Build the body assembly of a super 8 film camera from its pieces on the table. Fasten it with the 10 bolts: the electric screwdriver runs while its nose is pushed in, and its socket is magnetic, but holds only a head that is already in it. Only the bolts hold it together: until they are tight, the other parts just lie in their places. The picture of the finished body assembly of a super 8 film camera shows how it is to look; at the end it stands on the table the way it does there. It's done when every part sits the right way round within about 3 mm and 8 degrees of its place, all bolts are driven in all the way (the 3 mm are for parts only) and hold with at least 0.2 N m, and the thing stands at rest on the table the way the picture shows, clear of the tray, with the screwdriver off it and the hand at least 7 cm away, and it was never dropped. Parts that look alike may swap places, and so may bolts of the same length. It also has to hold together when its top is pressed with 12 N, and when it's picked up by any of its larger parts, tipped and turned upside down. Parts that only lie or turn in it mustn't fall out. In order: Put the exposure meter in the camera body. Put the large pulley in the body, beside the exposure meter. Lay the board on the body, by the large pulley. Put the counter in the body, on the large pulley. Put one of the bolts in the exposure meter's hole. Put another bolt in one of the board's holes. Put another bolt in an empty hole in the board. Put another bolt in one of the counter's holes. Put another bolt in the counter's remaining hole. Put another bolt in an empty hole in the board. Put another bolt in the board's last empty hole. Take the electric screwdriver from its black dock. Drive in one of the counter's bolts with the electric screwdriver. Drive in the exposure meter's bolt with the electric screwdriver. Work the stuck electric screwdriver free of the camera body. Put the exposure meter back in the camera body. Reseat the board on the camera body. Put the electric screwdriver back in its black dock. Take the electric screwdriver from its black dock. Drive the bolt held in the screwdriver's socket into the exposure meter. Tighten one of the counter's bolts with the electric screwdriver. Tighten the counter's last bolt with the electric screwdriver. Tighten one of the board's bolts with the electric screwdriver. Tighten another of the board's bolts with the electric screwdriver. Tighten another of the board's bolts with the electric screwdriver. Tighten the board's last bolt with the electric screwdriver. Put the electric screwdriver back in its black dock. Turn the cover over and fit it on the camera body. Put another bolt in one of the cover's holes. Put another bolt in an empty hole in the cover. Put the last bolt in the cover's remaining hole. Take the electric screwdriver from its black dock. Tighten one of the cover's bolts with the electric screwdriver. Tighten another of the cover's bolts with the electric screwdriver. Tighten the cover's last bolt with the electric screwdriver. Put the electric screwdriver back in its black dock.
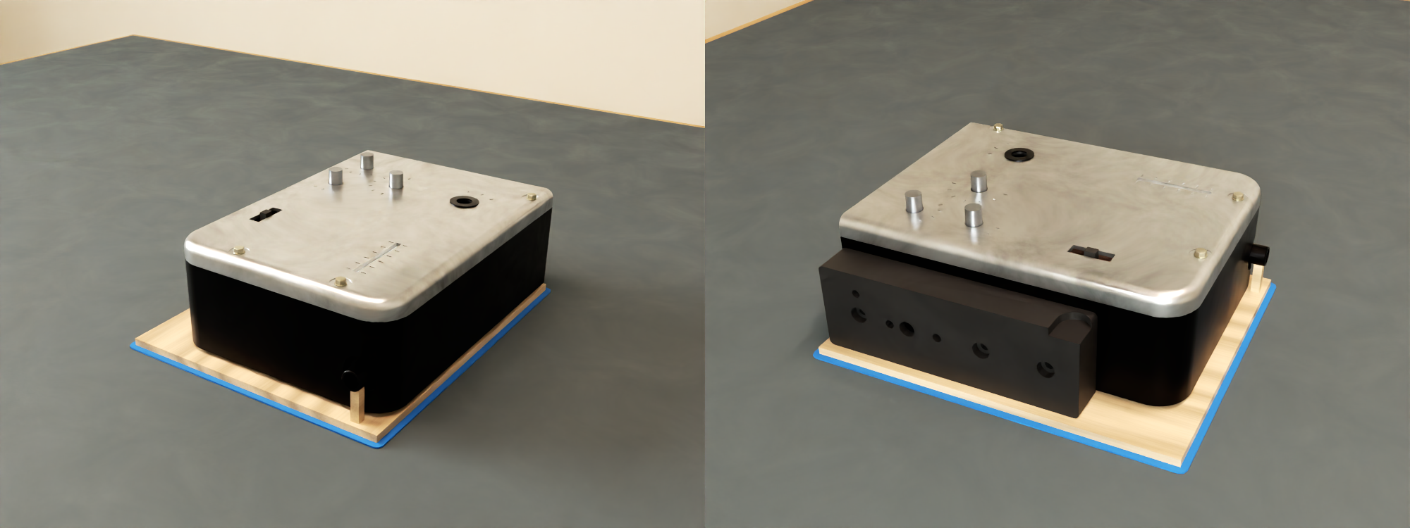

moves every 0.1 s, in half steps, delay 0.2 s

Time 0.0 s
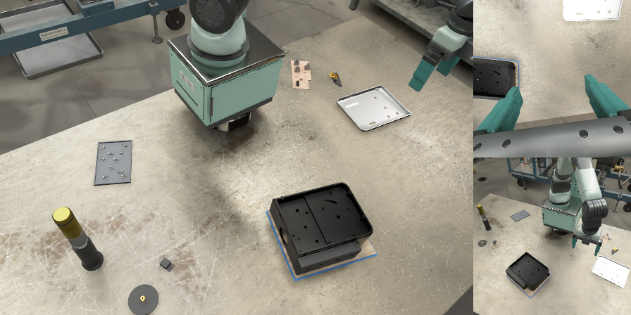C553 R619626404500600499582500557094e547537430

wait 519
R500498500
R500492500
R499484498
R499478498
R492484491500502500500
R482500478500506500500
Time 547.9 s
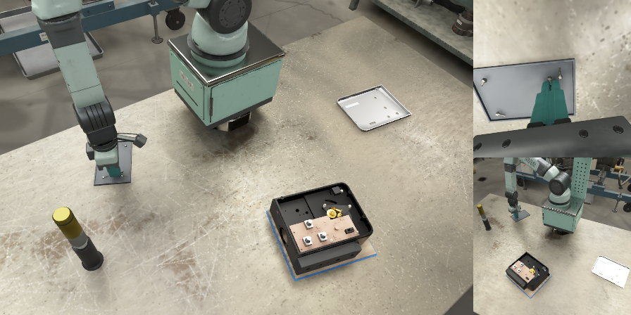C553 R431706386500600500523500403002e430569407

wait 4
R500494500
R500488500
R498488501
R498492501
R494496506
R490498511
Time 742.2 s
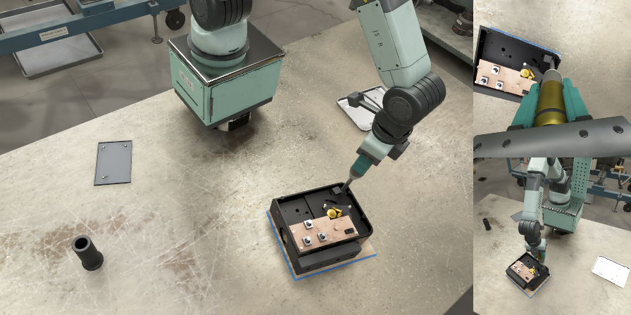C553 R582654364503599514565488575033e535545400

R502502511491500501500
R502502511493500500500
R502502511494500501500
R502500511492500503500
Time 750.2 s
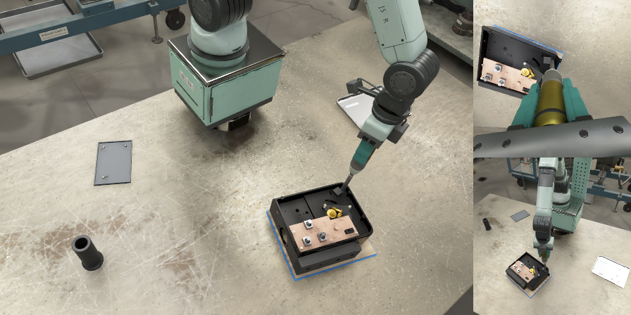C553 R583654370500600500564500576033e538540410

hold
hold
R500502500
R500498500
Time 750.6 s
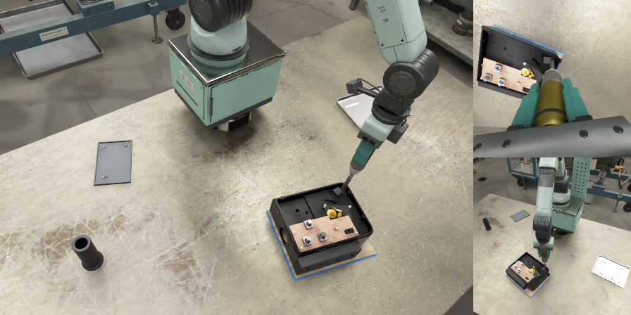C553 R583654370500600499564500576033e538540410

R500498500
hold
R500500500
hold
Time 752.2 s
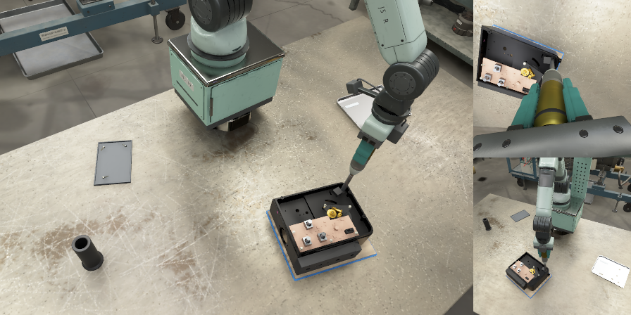C553 R583654370500600500564500577033e538540410

R498506501
R498504501
hold
hold
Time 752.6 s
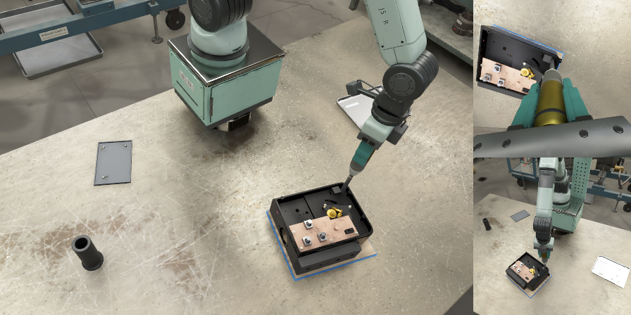C553 R583655370500600499564501576033e539540409

hold
hold
hold
R500504500
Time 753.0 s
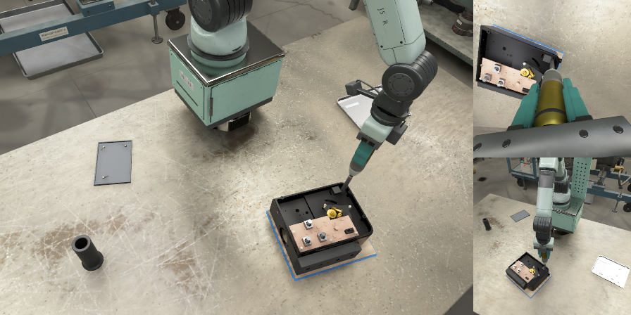C553 R583655370501600499564500576033e539540409

hold
hold
hold
R498504501
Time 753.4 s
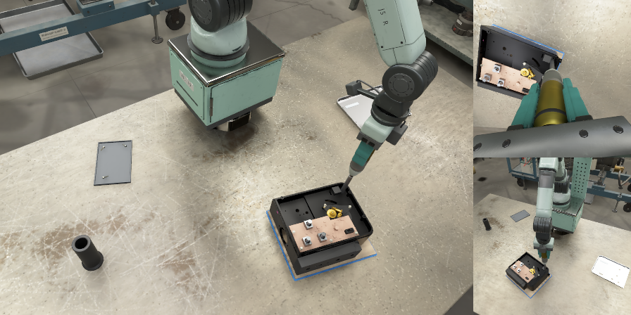C553 R583655370500600499564500576033e539541409

hold
hold
hold
R500506500
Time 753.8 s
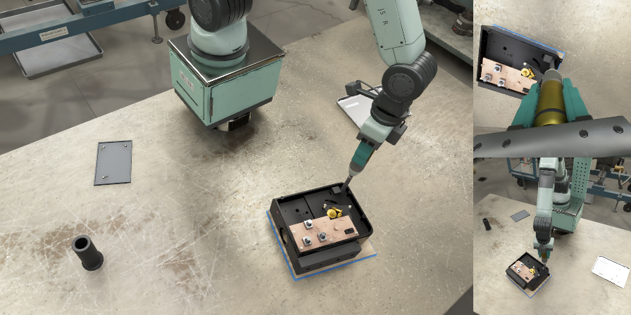C553 R583655370500600498565501576033e539540409

hold
hold
hold
hold
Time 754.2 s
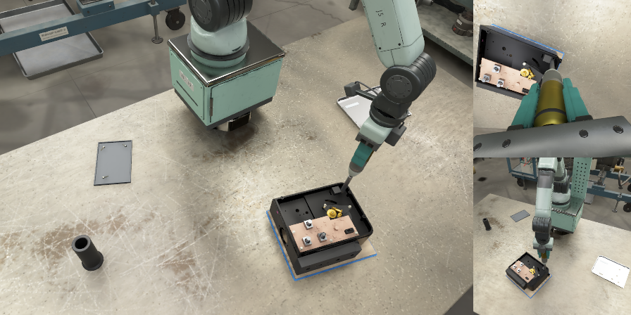C553 R583656370501600499564500577033e538541409

hold
hold
R501504502
hold
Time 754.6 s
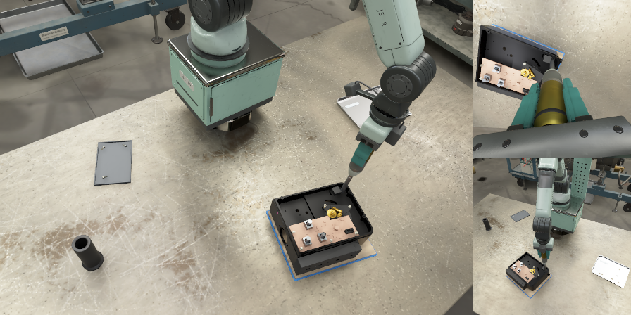C553 R583656370499600499564501577033e539541409

hold
R501504502
hold
hold
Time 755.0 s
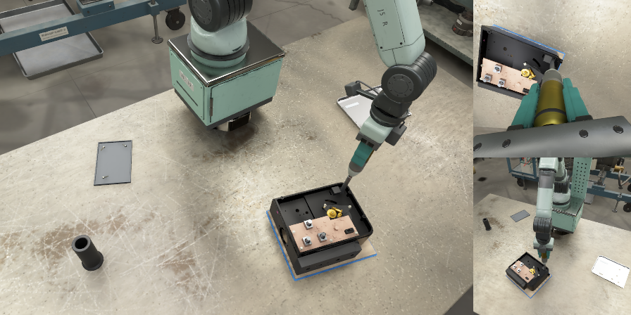C553 R583656370499600499564501577033e539541409

hold
R502504503
hold
R500506500
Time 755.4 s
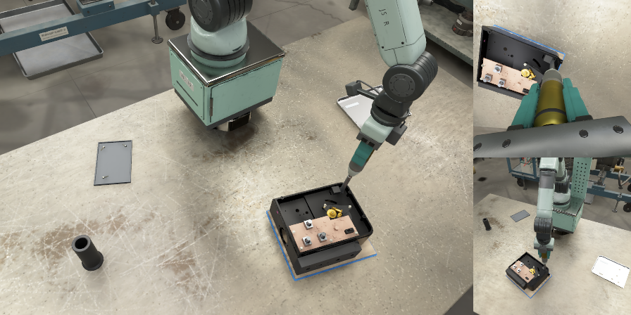C553 R583656370499600499564502577033e539541409

hold
hold
hold
hold
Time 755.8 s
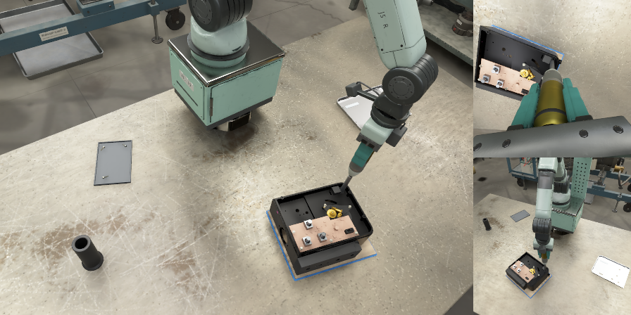C553 R583656370501600501564499577033e539541408

hold
R501506502
hold
hold
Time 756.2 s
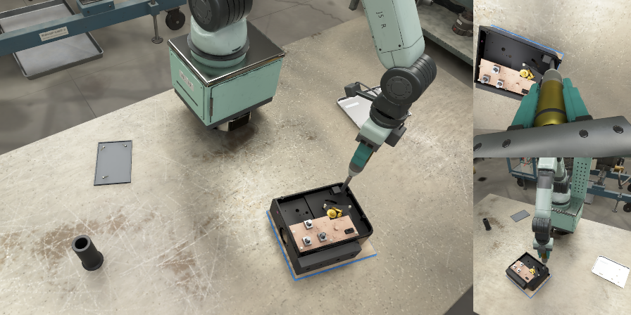C553 R583656370501600501565499576033e538541408

hold
hold
R501506502
hold
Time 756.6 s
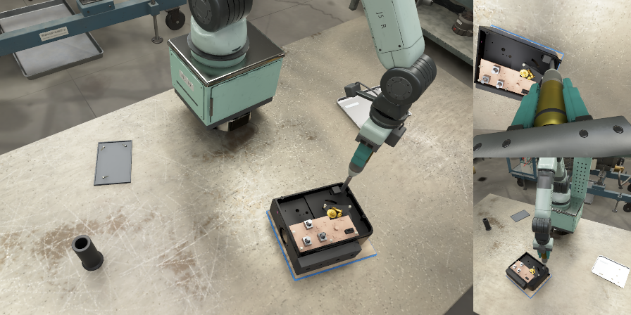C553 R583656370501600501565499576033e538541408

hold
hold
hold
hold
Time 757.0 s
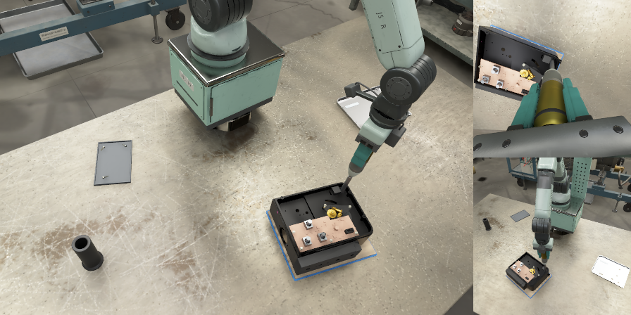C553 R583656370501600501565499576033e538541408

hold
hold
hold
hold
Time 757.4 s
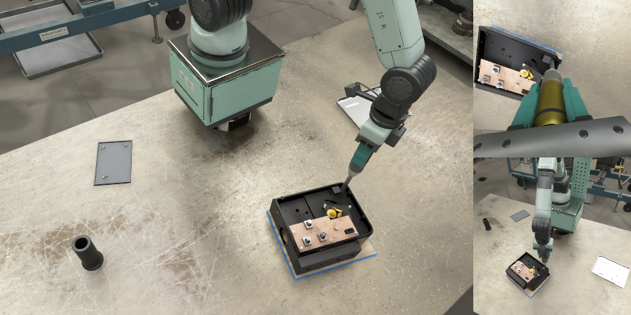C553 R583656370501600501565499576033e538541408

hold
hold
hold
hold
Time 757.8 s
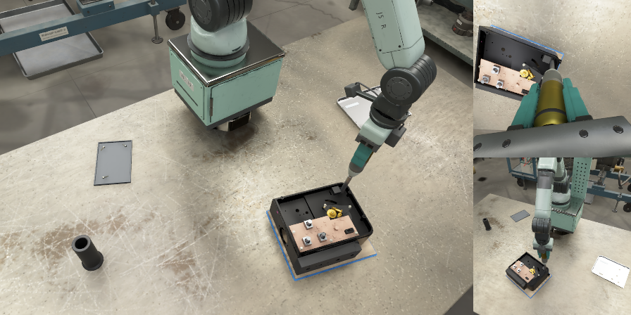C553 R583656370501600501565499576033e538541408

hold
hold
hold
hold
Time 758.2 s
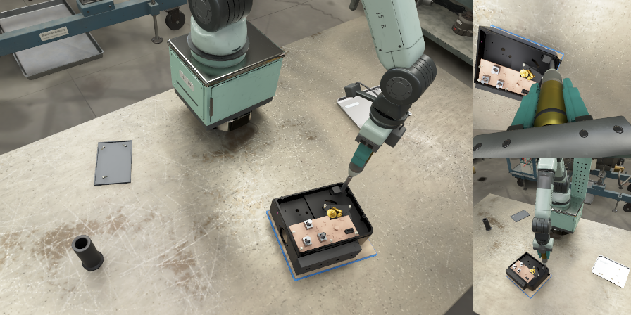C553 R583656370501600501565499576033e538541408

hold
hold
hold
hold
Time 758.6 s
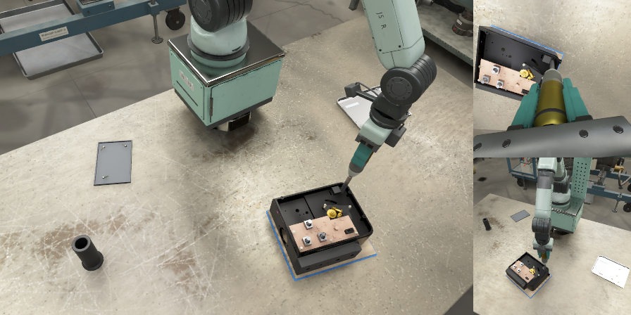C553 R583656370501600501565499576033e538541408

hold
hold
hold
hold
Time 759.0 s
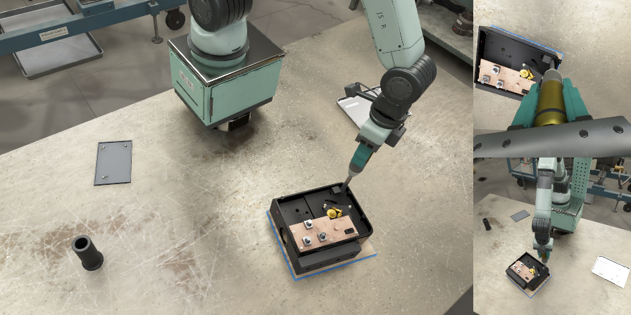C553 R583656370501600501565499576033e538541408

hold
hold
hold
hold
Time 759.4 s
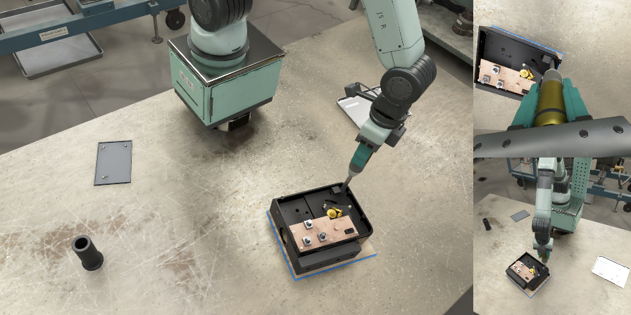C553 R583656370501600501565499576033e538541408

hold
hold
hold
hold
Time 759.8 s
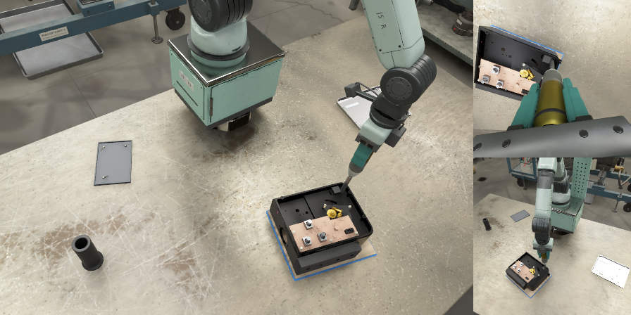C553 R583656370501600501565499576033e538541408

hold
hold
hold
hold
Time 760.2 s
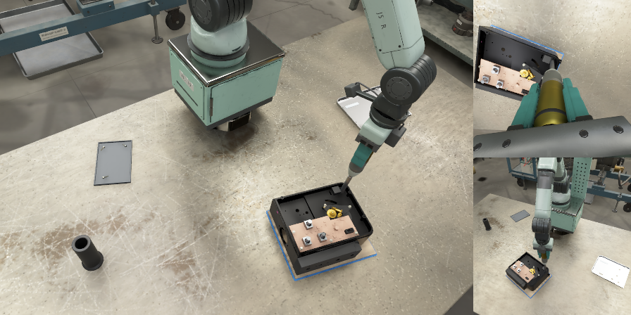C553 R583656370501600501565499576033e538541408

hold
hold
hold
hold
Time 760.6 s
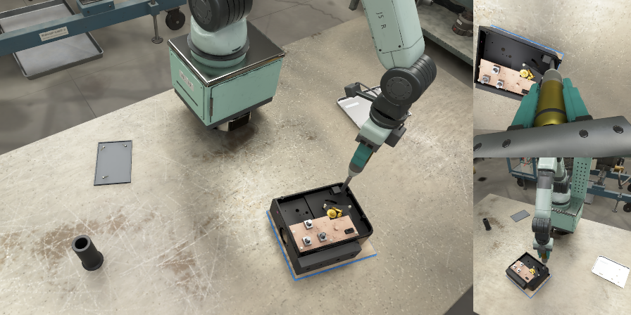C553 R583656370501600501565499576033e538541408

hold
hold
hold
hold
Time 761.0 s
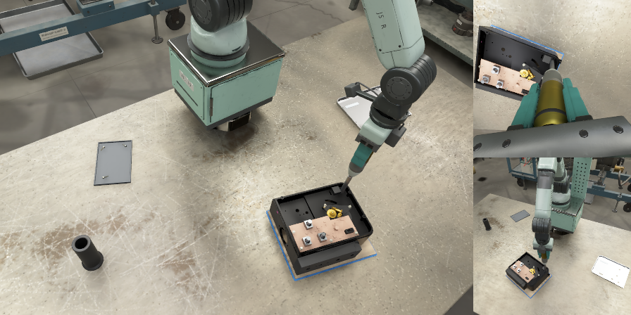C553 R583656370501600501565499576033e538541408

hold
hold
hold
hold
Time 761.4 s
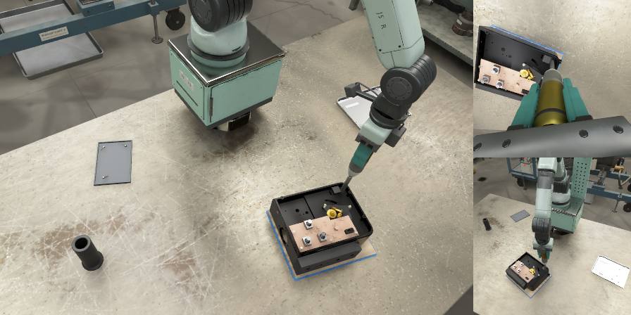C553 R583656370501600501565499576033e538541408

hold
hold
hold
hold
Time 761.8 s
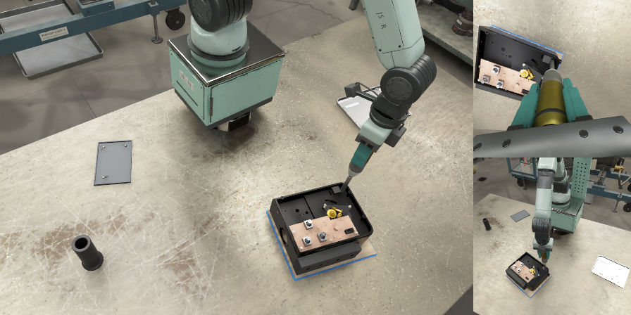C553 R583656370501600501565499576033e538541408

hold
hold
hold
hold
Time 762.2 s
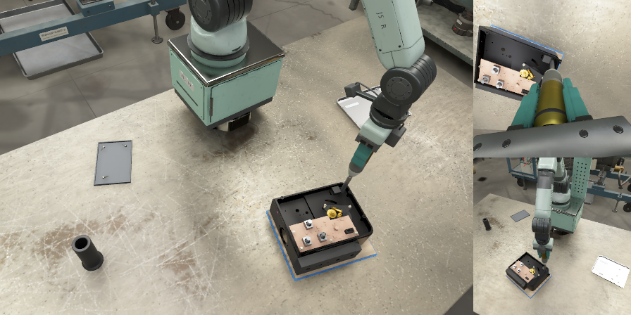C553 R583656370501600501565499576033e538541408

hold
hold
hold
hold
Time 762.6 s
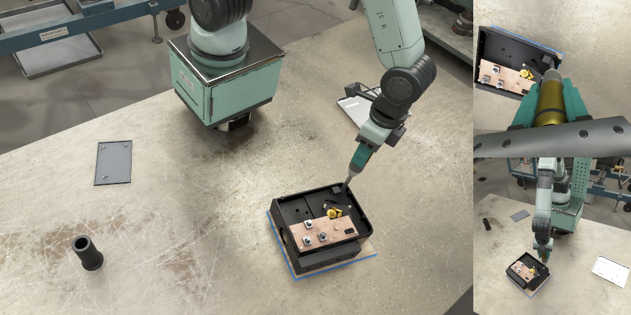C553 R583656370501600501565499576033e538541408

hold
hold
hold
hold
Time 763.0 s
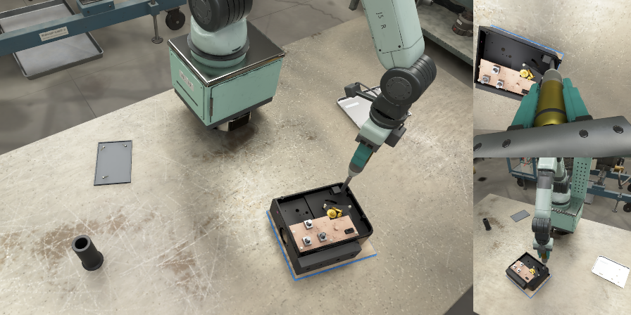C553 R583656370501600501565499576033e538541408

hold
hold
hold
hold
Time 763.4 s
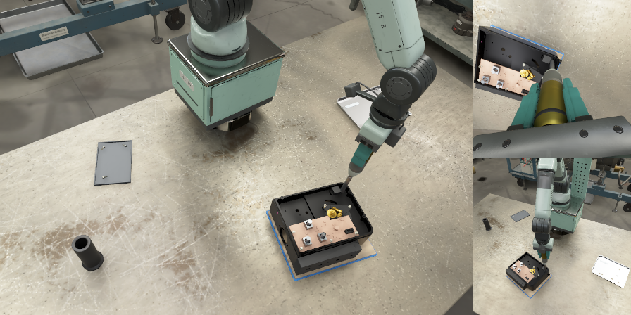C553 R583656370501600501565499576033e538541408

hold
hold
hold
hold
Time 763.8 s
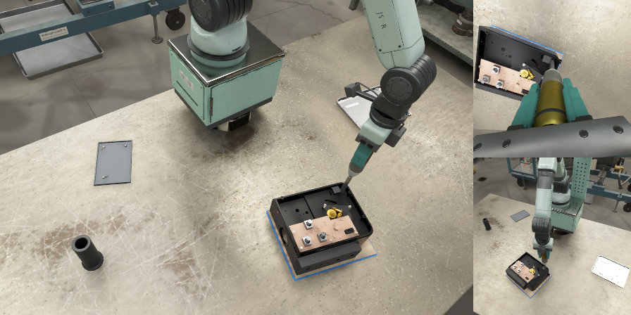C553 R583656370501600501565499576033e538541408

hold
hold
hold
hold
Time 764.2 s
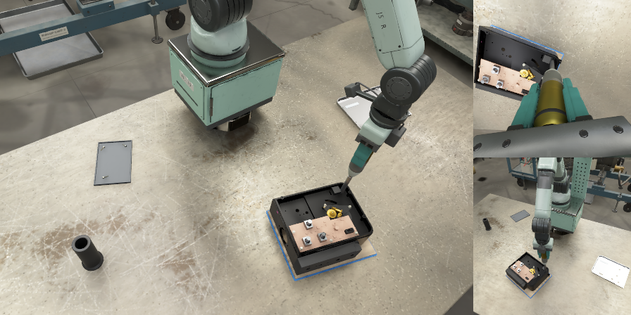C553 R583656370501600501565499576033e538541408

hold
hold
hold
hold
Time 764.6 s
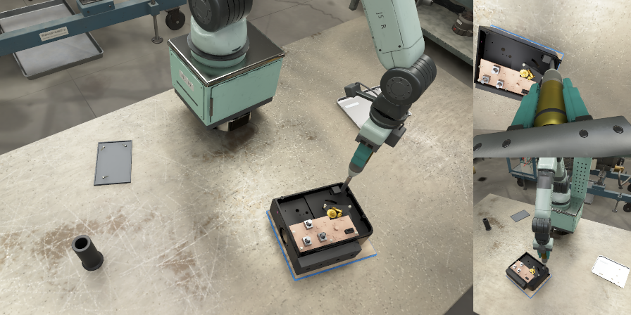C553 R583656370501600501565499576033e538541408

hold
hold
hold
hold
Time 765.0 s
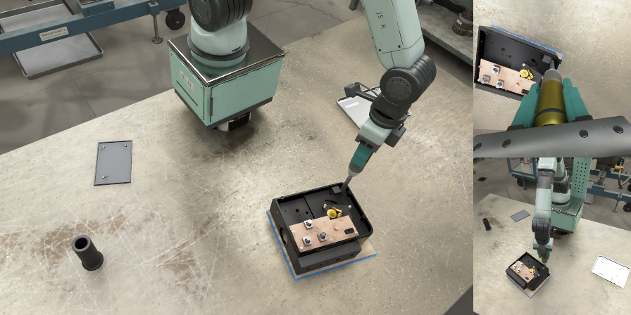C553 R583656370501600501565499576033e538541408

hold
hold
hold
hold
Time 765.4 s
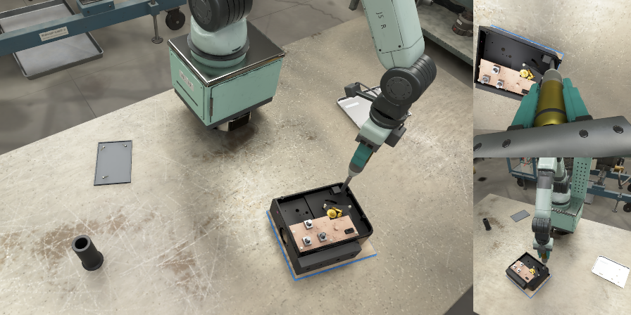C553 R583656370501600501565499576033e538541408

hold
hold
hold
hold
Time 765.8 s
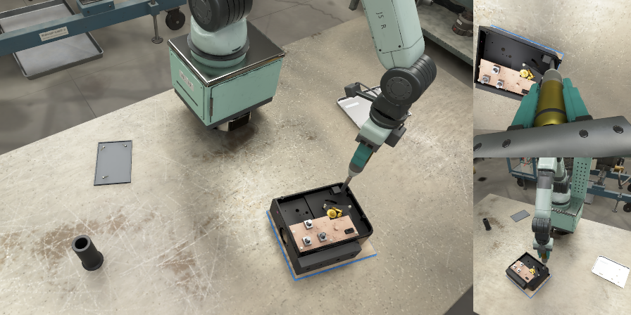C553 R583656370501600501565499576033e538541408

hold
hold
hold
hold
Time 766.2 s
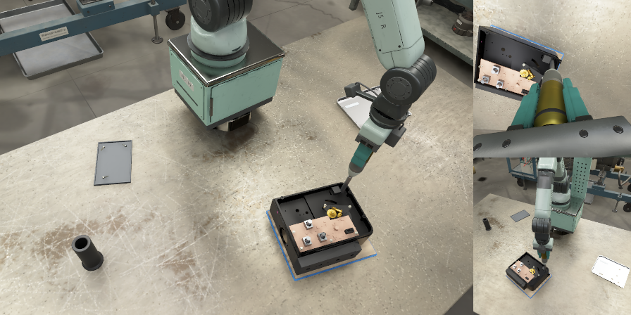C553 R583656370501600501565499576033e538541408

hold
hold
hold
hold
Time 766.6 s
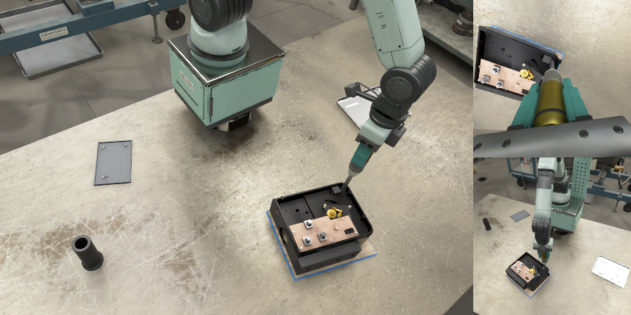C553 R583656370501600501565499576033e538541408

hold
hold
R501500502
R501494502
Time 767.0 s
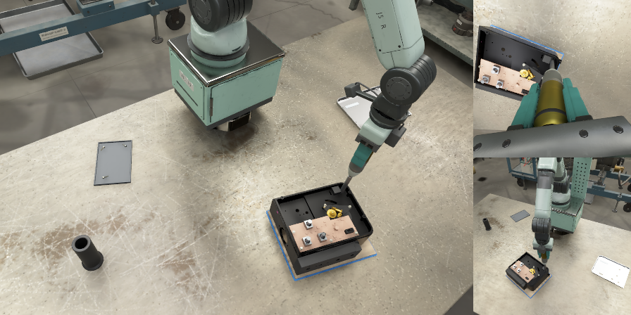C553 R583656370501600501565499576033e538541408

R501482502
R498470501
R487462494493500500500
R471466487487500498500
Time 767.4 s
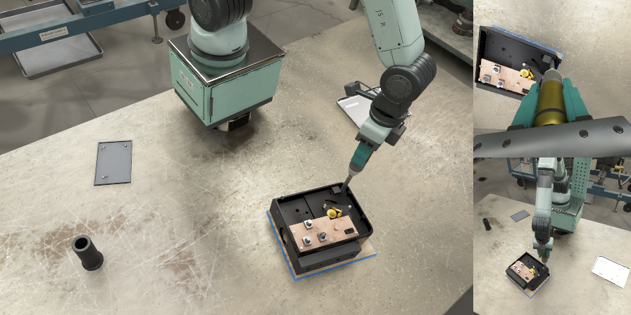C553 R583655370502600501565499576033e537540409

R449482471474500500500
R437490466467502504500
R443490472473502505500
R461490482482500504500
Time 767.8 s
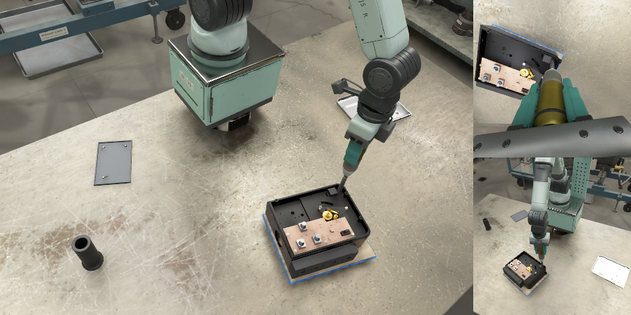C553 R574653366506599492565502576033e531536411

R479490489486500504500
R490492492
R496494498
hold
